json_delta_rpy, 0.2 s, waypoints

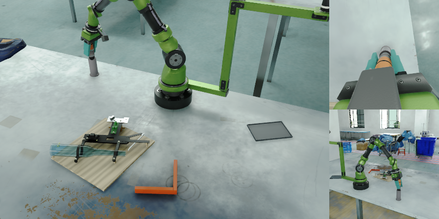R -38 -458 129, -3 -31 -95, -100 9 0, 35. Camera 1054 430 787, -73 -33 -60, -41 91 0

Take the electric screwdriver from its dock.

{"arm": {"position": {"x": 0.9, "y": 0.4, "z": 23.0}, "grip": 0.27}}
